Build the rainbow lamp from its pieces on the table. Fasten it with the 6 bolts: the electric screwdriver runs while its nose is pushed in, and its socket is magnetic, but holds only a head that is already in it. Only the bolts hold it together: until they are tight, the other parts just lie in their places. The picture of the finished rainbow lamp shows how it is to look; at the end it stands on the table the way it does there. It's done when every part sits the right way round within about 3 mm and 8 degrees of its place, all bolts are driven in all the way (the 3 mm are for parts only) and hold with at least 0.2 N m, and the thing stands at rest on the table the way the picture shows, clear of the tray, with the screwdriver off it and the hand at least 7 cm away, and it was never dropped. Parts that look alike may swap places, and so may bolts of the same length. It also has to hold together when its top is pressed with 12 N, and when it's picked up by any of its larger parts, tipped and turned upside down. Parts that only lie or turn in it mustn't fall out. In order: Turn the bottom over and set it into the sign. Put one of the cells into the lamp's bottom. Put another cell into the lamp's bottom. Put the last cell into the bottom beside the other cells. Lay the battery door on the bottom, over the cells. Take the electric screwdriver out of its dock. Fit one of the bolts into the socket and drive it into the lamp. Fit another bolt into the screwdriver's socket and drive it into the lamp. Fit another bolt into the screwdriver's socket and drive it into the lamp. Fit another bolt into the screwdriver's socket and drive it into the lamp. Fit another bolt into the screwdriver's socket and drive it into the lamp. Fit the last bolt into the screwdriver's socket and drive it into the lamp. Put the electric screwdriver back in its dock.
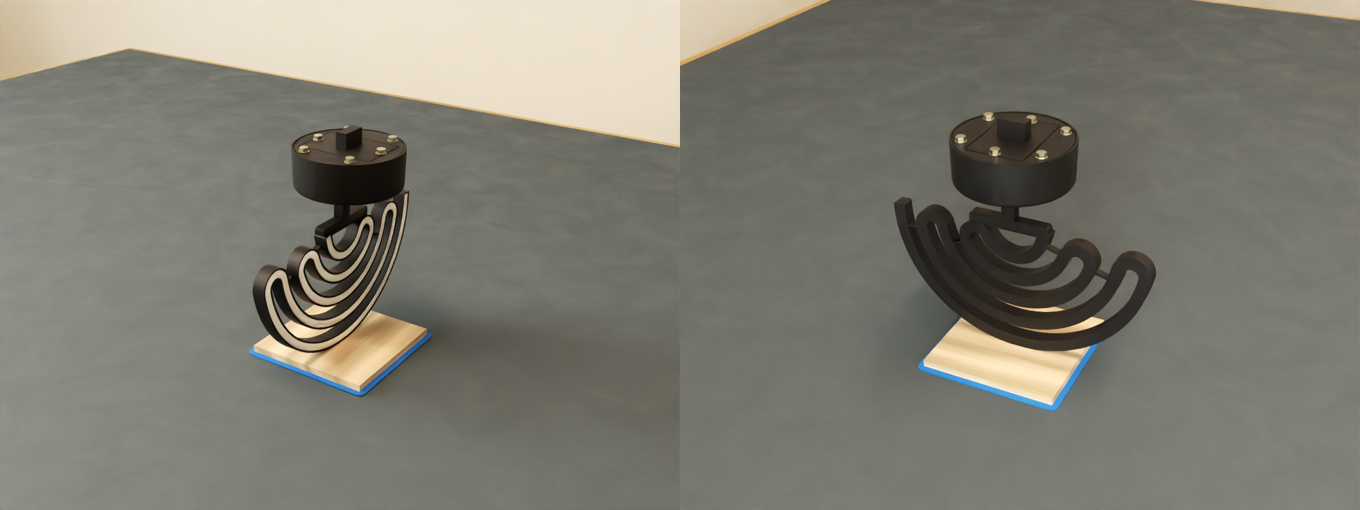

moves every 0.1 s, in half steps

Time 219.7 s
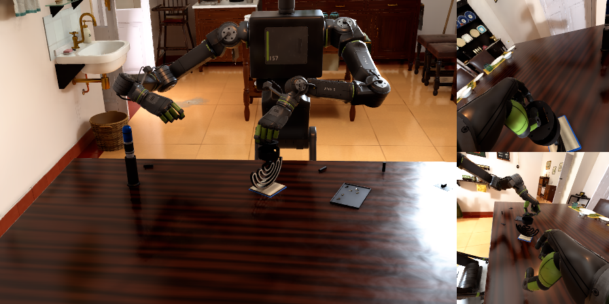C523 R446653677544586526575481436028t516517607i516577607m506544574r490540566l479539559e430632745 L522662637478598498560515578004t517467606i518439608m506456566r490458559l478460554e622632676

R440550541477466526500e479464517
R444556539480466525500e484470513
R442560538481464523500
R446566536481464521500
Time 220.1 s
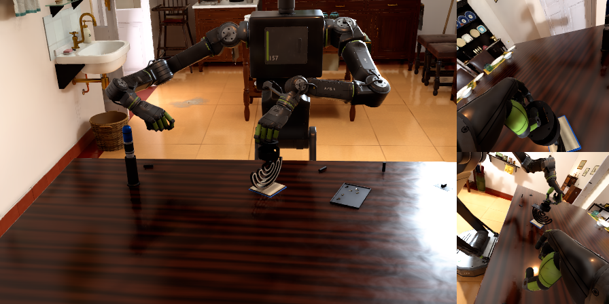C523 R431667685522595521591487461028t516517607i516577607m506544574r490540566l479539560e426626749 L522662637478598498560515578004t517467606i518439608m506456566r490458559l478460554e622631676

R450572533482464519500
R454574531484464516500
R459576527485464514500
R466576525486466512500
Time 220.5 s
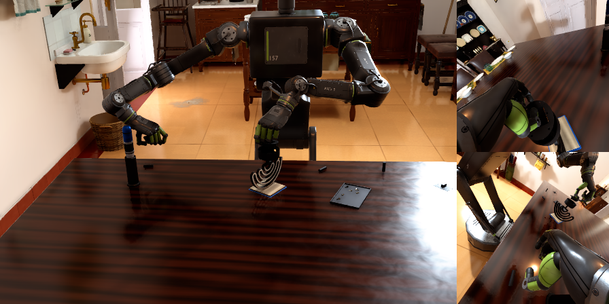C523 R420685691506599513599495488028t516517607i516577607m506544574r490540566l479539560e427629748 L522662637478598498560515578004t517467606i518439608m506456566r490458559l478460554e622631676

R471572521489470509500
R477560516492478509500
R483548510494484505500
R493532507498490503500
